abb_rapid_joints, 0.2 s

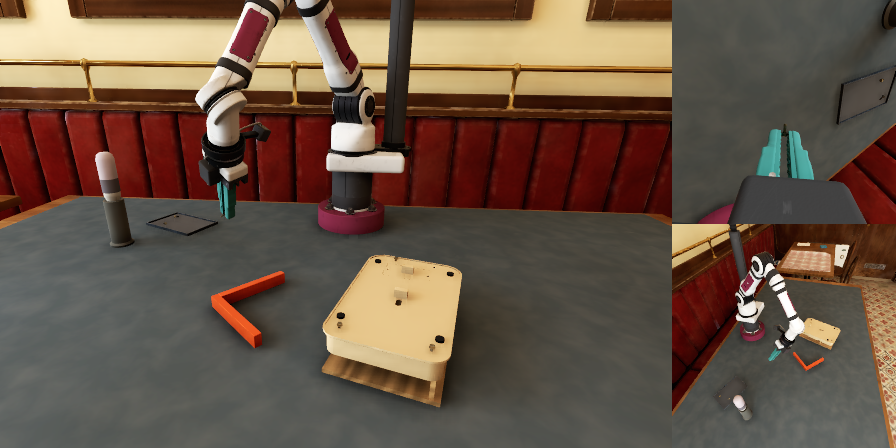R joints 29 35 109 -48 69 11, 224 -241 101, -47 -20 -86, -53 -72 46, 6. Camera 898 12 334, -93 -5 -35, -6 100 1
MoveAbsJ [29.5,35.1,108.6,-47.7,69.4,11.0], vmax, fine, tool0;
g_MoveTo 6.2;

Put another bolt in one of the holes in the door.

MoveAbsJ [21.9,35.5,109.2,-53.1,72.5,3.9], vmax, fine, tool0;
g_MoveTo 0.0;
